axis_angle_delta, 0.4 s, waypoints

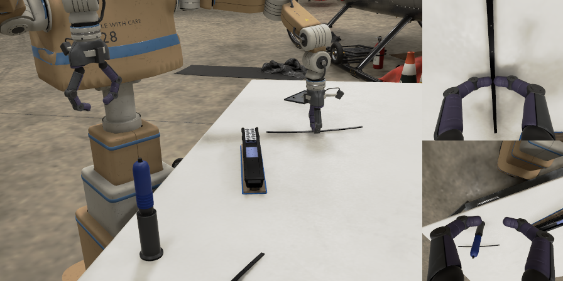R 431 -240 262, 0 0 -100, -24 97 1, 35, tips 0 -27 131, 0 25 131. L 401 486 2, 1 0 -100, 81 -58 1, 2, tips 0 10 129, 0 -9 129. Base. Camera 1372 -604 558, -76 53 -37, 59 81 -6

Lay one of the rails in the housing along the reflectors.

right position: -0.1 0.0 0.0; rotation: -1.00 -0.05 -0.06 0.2; gripper: 3.5; index: 0.0 0.0 0.0
left position: 0.1 0.1 2.5; rotation: -0.05 0.34 0.94 0.4; gripper: 0.0; thumb: 0.0 -0.1 -0.1; index: 0.0 0.3 -0.2
base: 0.0 0.0 -0.1
